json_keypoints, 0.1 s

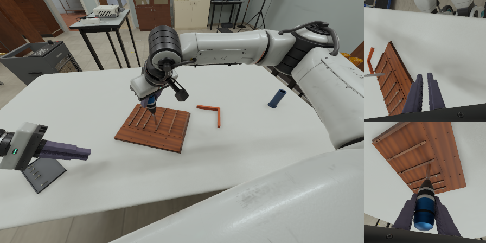R 529 -29 180, 49 21 -84, -41 91 0, 37. L 439 237 82, -6 -67 -74, -33 72 -62, 12. Base. Head -20 50. Camera 142 -26 492, 60 -22 -77, -34 -94 0
{"right": {"points": [469.9, -54.5, 280.9, 540.4, -54.9, 179.6, 517.2, -2.6, 179.4]}, "left": {"points": [445.9, 317.1, 171.0, 434.1, 248.3, 72.1, 444.4, 225.6, 91.7]}, "base": [0.0, 0.0, 0.000], "head": [-0.348, 0.874]}

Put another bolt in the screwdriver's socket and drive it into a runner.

{"right": {"points": [469.6, -54.6, 281.7, 538.1, -50.5, 180.4, 518.9, -7.2, 180.2]}, "left": {"points": [442.5, 327.9, 174.2, 433.5, 266.5, 70.5, 438.7, 244.6, 86.7]}, "base": [0.0, 0.1, 0.000]}
